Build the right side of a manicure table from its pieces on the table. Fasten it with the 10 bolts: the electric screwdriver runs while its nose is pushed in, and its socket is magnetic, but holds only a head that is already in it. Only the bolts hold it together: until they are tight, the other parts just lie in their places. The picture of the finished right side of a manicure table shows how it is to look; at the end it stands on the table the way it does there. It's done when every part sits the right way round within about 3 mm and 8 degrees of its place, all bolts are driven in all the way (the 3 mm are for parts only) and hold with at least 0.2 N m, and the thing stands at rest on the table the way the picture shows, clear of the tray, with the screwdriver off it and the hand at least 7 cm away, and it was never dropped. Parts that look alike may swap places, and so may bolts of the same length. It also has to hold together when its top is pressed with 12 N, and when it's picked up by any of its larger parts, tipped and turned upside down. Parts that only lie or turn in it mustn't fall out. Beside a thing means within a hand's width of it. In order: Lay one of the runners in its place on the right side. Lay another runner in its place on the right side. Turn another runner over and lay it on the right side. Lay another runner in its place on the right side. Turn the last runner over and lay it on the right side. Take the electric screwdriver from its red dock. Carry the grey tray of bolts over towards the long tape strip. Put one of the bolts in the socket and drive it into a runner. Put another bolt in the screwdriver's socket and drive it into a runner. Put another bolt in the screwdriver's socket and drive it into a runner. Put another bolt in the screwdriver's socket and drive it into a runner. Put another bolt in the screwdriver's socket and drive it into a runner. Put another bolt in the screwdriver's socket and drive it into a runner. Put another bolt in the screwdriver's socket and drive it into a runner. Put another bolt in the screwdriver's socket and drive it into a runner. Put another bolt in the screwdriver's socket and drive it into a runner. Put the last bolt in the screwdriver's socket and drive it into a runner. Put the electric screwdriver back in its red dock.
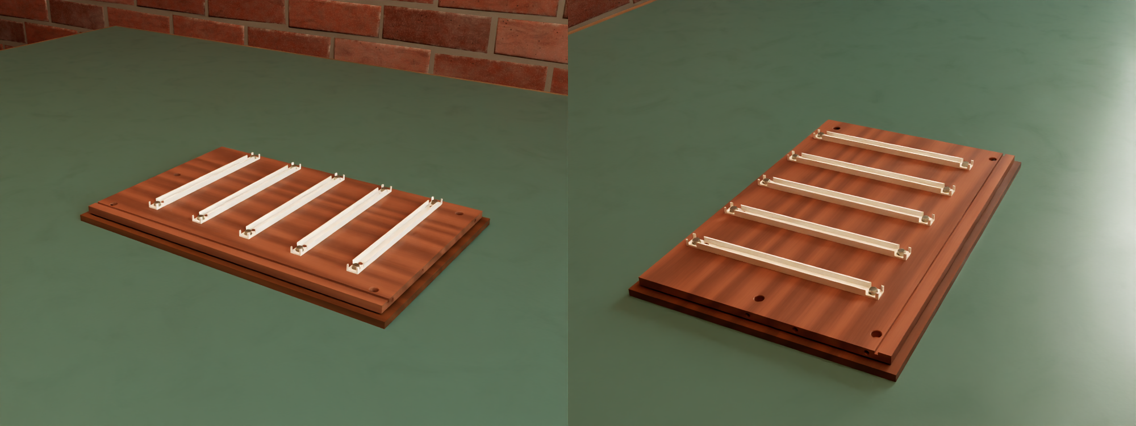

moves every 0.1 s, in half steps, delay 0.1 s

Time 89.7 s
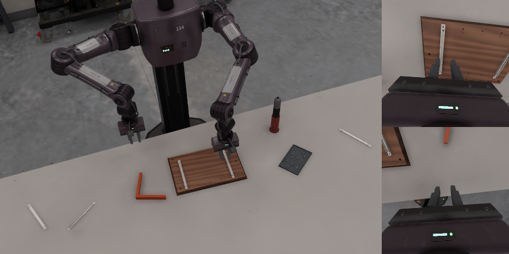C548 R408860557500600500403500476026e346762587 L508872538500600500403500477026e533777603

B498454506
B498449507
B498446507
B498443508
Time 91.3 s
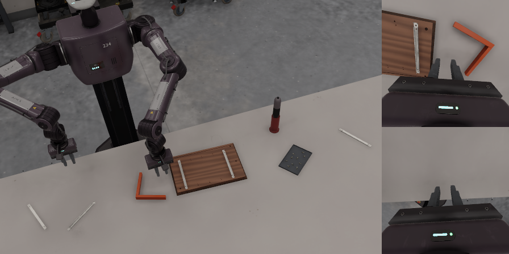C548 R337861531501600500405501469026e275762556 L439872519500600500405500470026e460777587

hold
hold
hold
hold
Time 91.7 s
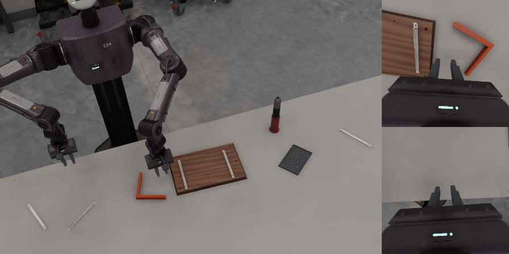C548 R338860531500600500405500469026e274762556 L440872519500600500405500469026e460777587

hold
hold
hold
hold
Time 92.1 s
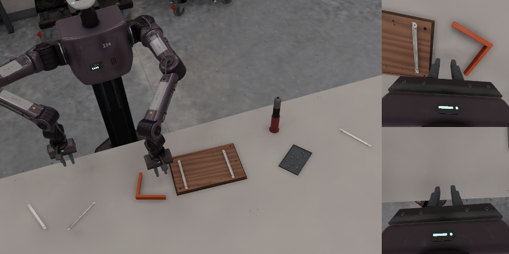C548 R337861531500600500405501469026e274762556 L439872519500600500405500470026e459777586

hold
hold
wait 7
R498498498500500500530
R491500489500498500500
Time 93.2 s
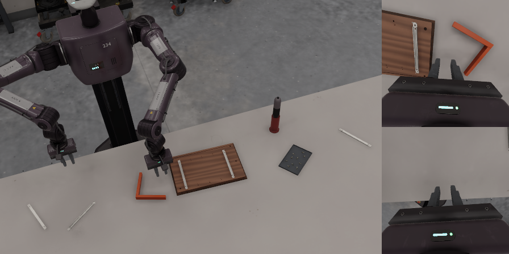C548 R337861530500600500405501469026e274762556 L439872519500600500405500469026e459777587

R482504475500494500500
R469506458500490500500
R457506443500486500500
R450508432498482500500
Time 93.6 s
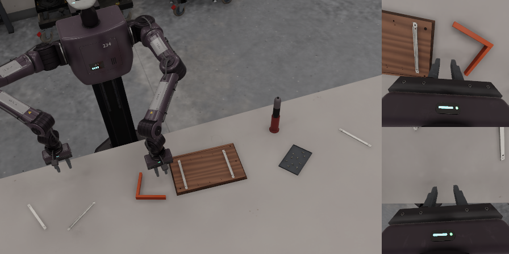C548 R332862523501600501407501463047e273763557 L439872519500600500405500469026e459777587

R446508424498482500500e503514494
R443508420500482500500
R443510420500482500500
R443510422498482500500e522512480
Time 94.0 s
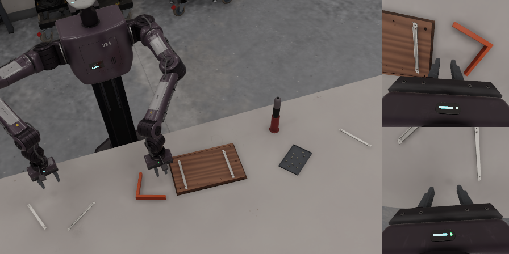C548 R319864505501600501413501450056e273765556 L439872519500600500405500469026e459777586

R444510426498482500500
R446514428498482500500
R452518434498484502500e542524471
R464522451498488502500
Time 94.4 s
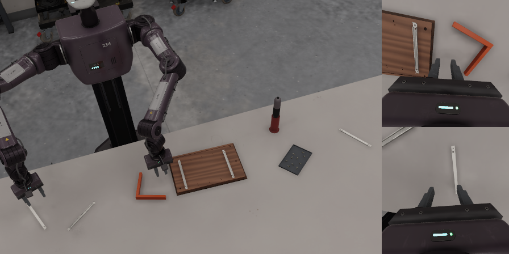C548 R307868488501600500421501439056e278767552 L439872519500600500405500470026e459777587

R479522470498492500500
R493518485
R496516498
R500506500
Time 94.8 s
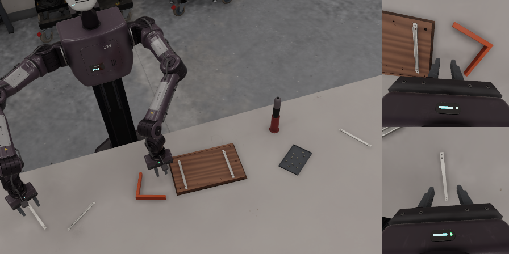C548 R302873481501600500424500435056e284772548 L439872519500600500405500469026e460778587

hold
hold
hold
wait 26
R498500506500500500466
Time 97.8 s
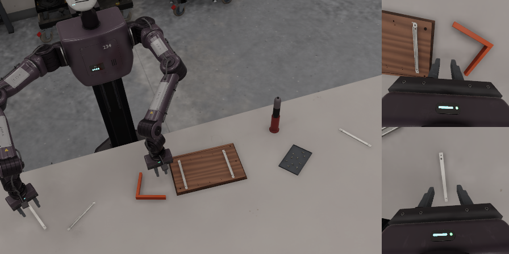C548 R302874481500600499424500435056e284772548 L439872519500600500405500469026e460778587

R497504508
R493512515e498516500
R488520523500498500500 Le492504497
R482528528
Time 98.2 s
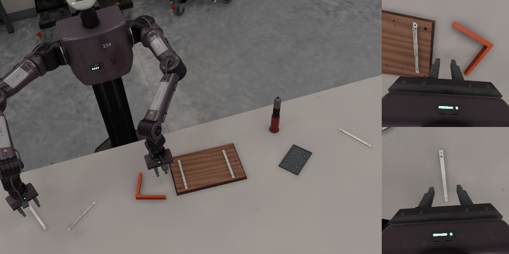C548 R301876482500600500424500435048e283774548 L439872519500600500405500470026e460777587

R484530525
R488526519
R493528517e508508495
R499522510 Le492502495
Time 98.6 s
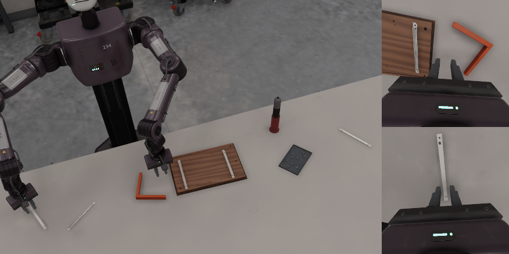C548 R297883487500600500424500434022e279778551 L439872519500600500405500469026e460778587

R500514504e513508491
R498508504 Le494508497
R502502502e513500491
R498506506 Le494508497
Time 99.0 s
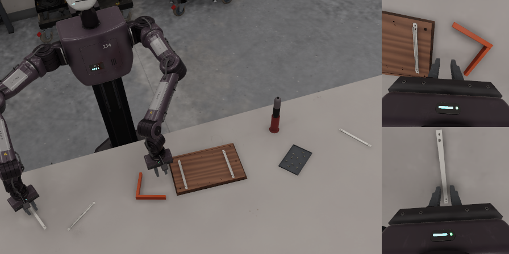C548 R297887488500600500425500434022e279779551 L439872519500600500405500470026e460777587

R502500502e513500491
Le494510497
R502498502e511500491
R500502506 Le494508497
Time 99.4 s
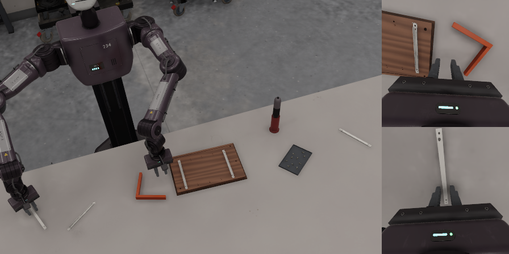C548 R297888488500600500425500434022e280779551 L439872519500600500405500469026e460777587

R504496500500500500500e511498491
Le494508497
R500496502
R500498504500500500478
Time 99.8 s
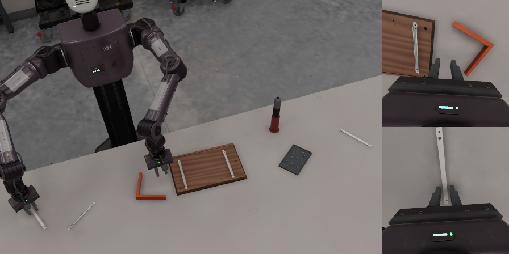C548 R298887487500600500425500434022e280778550 L439872519500600500405500470026e460779587

hold
hold
hold
hold
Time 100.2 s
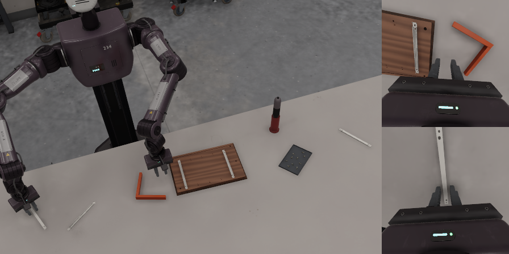C548 R297888488500600500425500434019e281778550 L439872519500600500405500470026e460778587

hold
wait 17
L500498504500500500530
R500492502 L500496506498504504500
R500484502 L501492510497508508500
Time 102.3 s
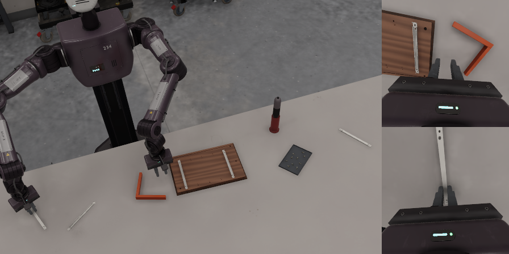C548 R297888488500600500425500434010e281778550 L439872519500600500405500470026e460778587

R502474504e496502502 L501486516491516517500
R502462504 L500478522488526525500e561496539
R507452507500504498500e493490507 L500472530483534532500
R515444511502508494500 L499466532475538536500
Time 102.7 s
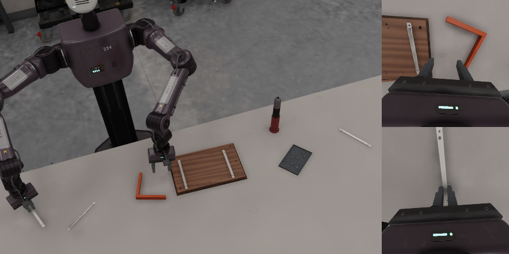C548 R298881488500600500424500435010e278777551 L439868523485599494402484486056e470777593

R528450522507518485500 L497466538471540536500
R546452526512528479500 L497462536469540537500
R561460535518538472500 L499462536465540535500e555508578
R577462540523546468500 L501460534463538535500
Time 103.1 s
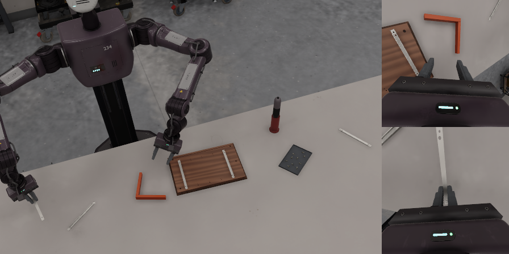C548 R306870492514599505415514449010e274774555 L438860530455587482412459522056e488778611

R580462544527548468500 L495462537461534533500
R578464544531546467500 L489462535457532534500
R576464544534544469500 L481464532452530532500
R576464544538544469500 L472466530450526530500
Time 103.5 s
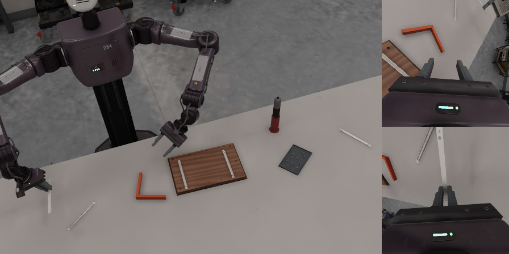C548 R323862501541590516411543488010e271776558 L437852537429565472434453558056e497781629

R576462544542542471500 L464468529450522530500
R576460544544538472500 L460468527448520528500
R580460544542534474500 L458468527446516528500
R584462543542530478500 L460468527446512528500
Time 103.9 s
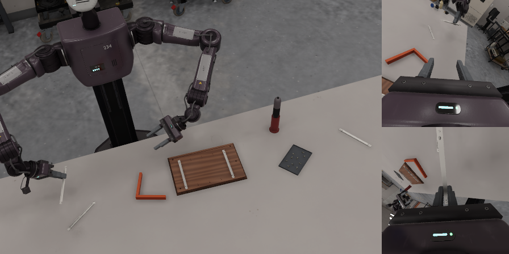C548 R340854510565571526425558531010e268779561 L428845543413535466455469584056e499788640

R586464545541526481500 L466472527450508524500
R590466545539522481500 L474476522456506522500e497526506
R590468545537520483500e500516502 L479480518467504517500
R590468543537518485500 L487486511479500512500
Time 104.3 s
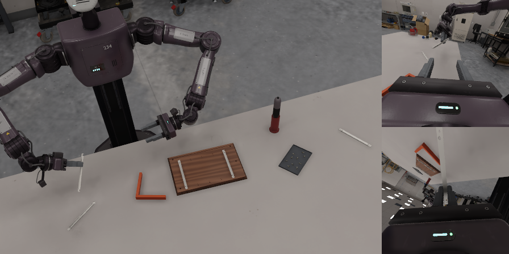C548 R359846520580552532441553561010e265783563 L421839549407506464464495593056e499794645

R590468543539516485500 L493494507489500507500
R588470545539514485500 L498500504496500502500
R588468545539512485500
R588468545539512485500 L500498502
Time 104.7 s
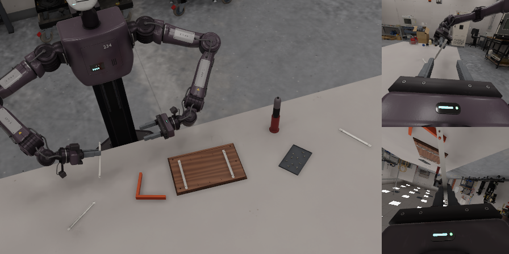C548 R379839529588532535454537581010e267788563 L420837549407499464464501593056e498795645

R588468547541510485500e523538486
R584470547541508485500
R578472542537506487500
R567476537531504489500
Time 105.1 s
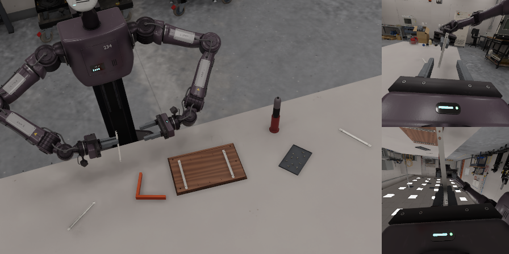C548 R398833540593511536462514592010e271796561 L420837549407499464464500593056e499796645

R550480528523502492500
R532486519516500495500
R517492511508500495500
hold
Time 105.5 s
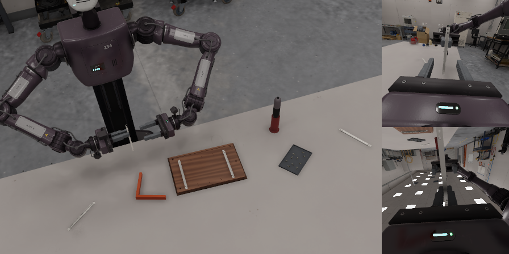C548 R408829545593500536464501593010e277804559 L420837549407499464464500593056e499796645

hold
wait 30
L496500502500500500468
L492500499
L484500497
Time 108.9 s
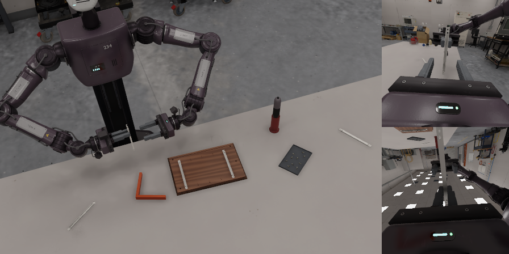C548 R409829545593499536464501593010e277804559 L420837549407499464464500593056e499796645

L475500492
L469500488
L465500487
L463500489500500498500
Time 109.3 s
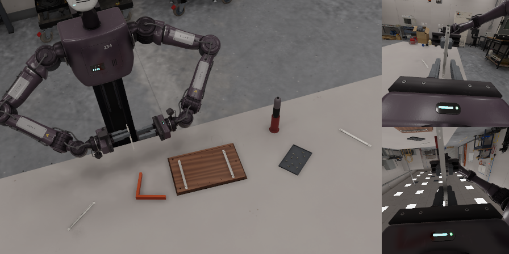C548 R409829545593499536464501593010e277804559 L415838547407499464464500593024e498797642

L469500492
L479498494
L488498497
L494498498
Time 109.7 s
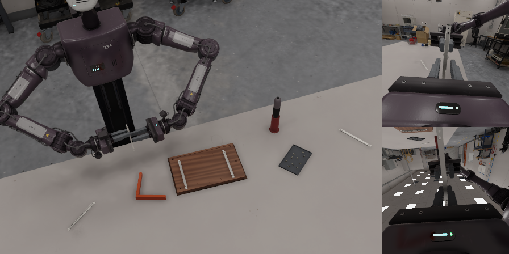C548 R408829545593499536464501593010e277804559 L409838545407500464464501593024e496799638

hold
hold
L500498502500500500476
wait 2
L498500502
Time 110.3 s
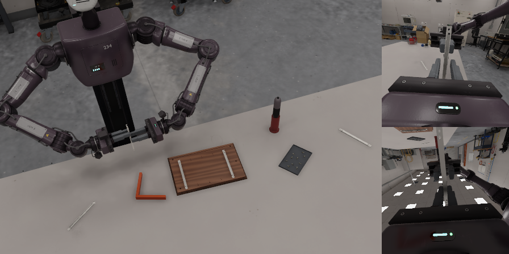C548 R408829545593499536464501593010e277804559 L408838544407500464464500593024e496799638

hold
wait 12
R500498502500500500527
hold
hold
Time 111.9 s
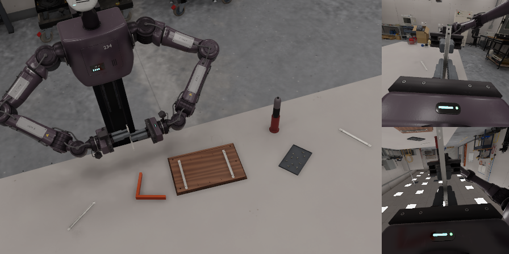C548 R408829545593499536464501593010e277804559 L408838544407500464464500593009e496799638

hold
hold
hold
hold
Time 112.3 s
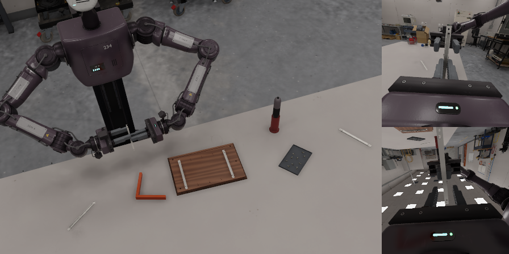C548 R409829545593499536464501593037e277804559 L408838544407500464464500593009e496799638

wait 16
R494498502 L500498502
R486500497 L504498504
R473500492 L508498505
R457498485500500502500 L513498509
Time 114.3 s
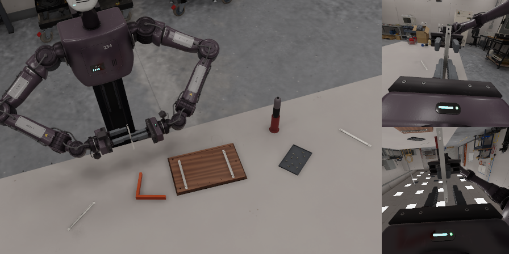C548 R406829544593499536464501593037e276804559 L409838545407500464464500593009e496799638

R442500481497500508500 L519500510502500498500
R432508481493500517500 L527504508510500495500
R430518484490500527500 L532508503519500490500
R433528485485500537500 L536514495531498483500
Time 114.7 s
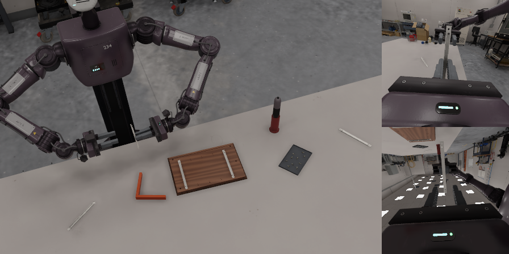C548 R393831539593510535464500593037e269798563 L414839546407505464464496593009e497797641

R433532489481498544500 L537520491540494479500
R433534491482498548500 L541524489548492476500
R431536492480500552500 L543526488552488474500
R431536494480500552500 L545524488554484470500
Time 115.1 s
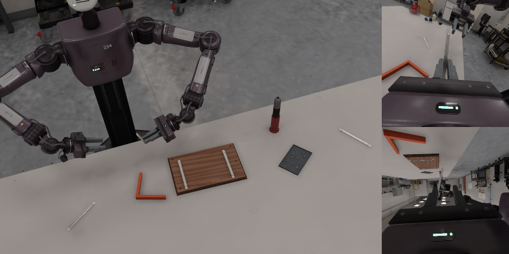C548 R378838537584545532464501593037e264788566 L423844543412531465456473586009e499791641

R429534492480500552500 L547524490552482470500e497460466
R429532492480498552500 L547524490550480470500
R427532490480498554500 L547524488548476468500
R429532490480500554500 L547524488546472468500
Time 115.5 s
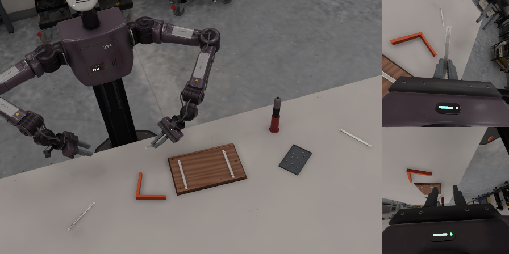C548 R362846534559577522464501593037e263783566 L433849541428563471436455563009e499783635

R429530490480500552500e518488476 L551524488543470466500
R429528490480498552500 L553526490539468467500
R433522489480498550500e528480470 L557530487535466465500e473474440
R443518493483500543500e526472472 L563534483533464465500
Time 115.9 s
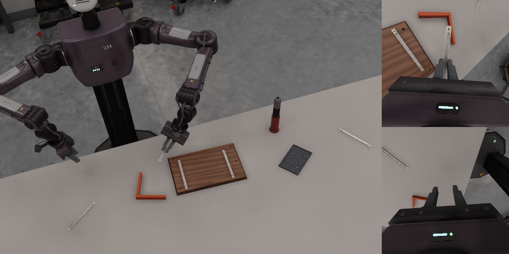C548 R346852532525596510463500593037e266781563 L445856538452586481414459530009e495777624

R454514496487500535500e524472476 L570540478529464466500
R468510499490500525500e520476480 L578548478525464464500
R482504499493500515500 L580550477521466466500
R492502501 L573548482517470468500
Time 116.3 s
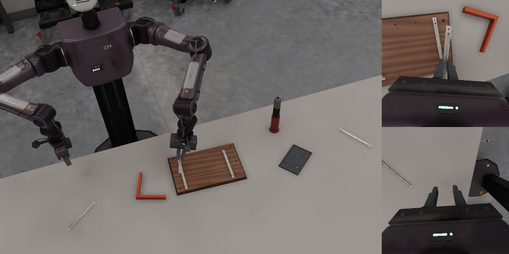C548 R337855530502600501464500593037e270775559 L462865532481598492402481496009e487774610

L557548487514474473500
L539542491507482481500
L524538496503490490500
L510530499
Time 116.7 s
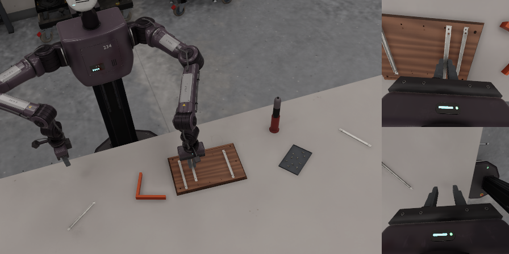C548 R336856530501600500464500593037e270775558 L473875529499600499402499478009e478778600

L500524504500500498500
L500516504
L498510502
L498504502
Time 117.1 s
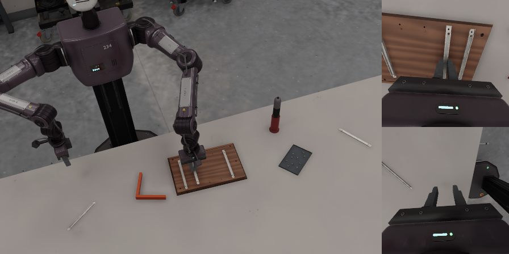C548 R337856530501600500464500593037e270775558 L474880529500600500403500477009e476781598

L500502502
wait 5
L500498504
hold
hold
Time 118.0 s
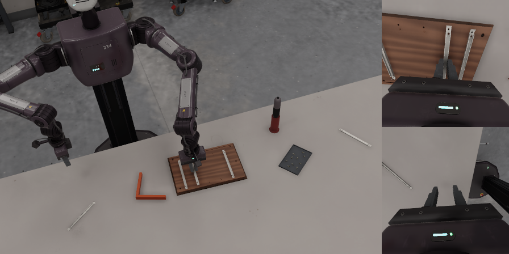C548 R337856530501600500464500593037e270775558 L474881529500600500403500477009e476781598

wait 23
L500502504
L498504504
L498508504
L500508504
